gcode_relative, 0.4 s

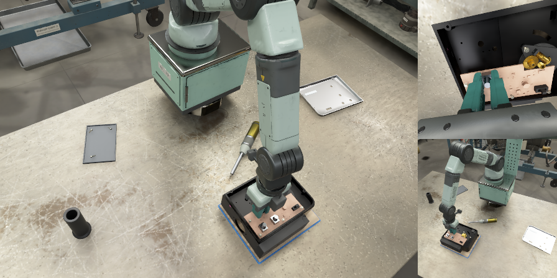R 493 -134 82, 6 0 -100, 3 100 1, 15. Camera 662 -489 829, -46 40 -80, 57 82 8

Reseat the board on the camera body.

G91 G1 X0.0 Y0.0 Z0.0 A0.0 B0.0 C0.0 S0.1
